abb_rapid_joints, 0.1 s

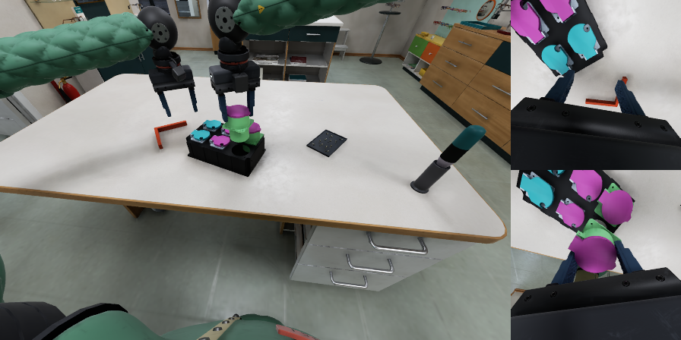R joints 122 18 -105 111 -64 75 56, 602 115 198, 1 0 -100, 50 -86 0, 63. L joints 101 61 -89 117 99 -97 -95, 670 312 161, 0 0 -100, -48 88 0, 72. Torso joints 459. Base. Camera 142 13 459, 69 8 -72, 12 -99 0
T_ROB_R: MoveAbsJ [121.8,17.8,-105.2,111.2,-63.6,75.2,55.8], vmax, fine, tool0;
T_ROB_R: g_MoveTo 62.8;
T_ROB_L: MoveAbsJ [101.5,61.4,-89.1,117.1,99.4,-97.3,-94.9], vmax, fine, tool0;
T_ROB_L: g_MoveTo 71.8;
Set_torso [458.9];
Set_base [0.0,0.0,0.0];

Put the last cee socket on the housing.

T_ROB_R: MoveAbsJ [122.4,16.9,-105.8,111.4,-64.4,75.6,56.6], vmax, fine, tool0;
T_ROB_R: g_MoveTo 52.9;
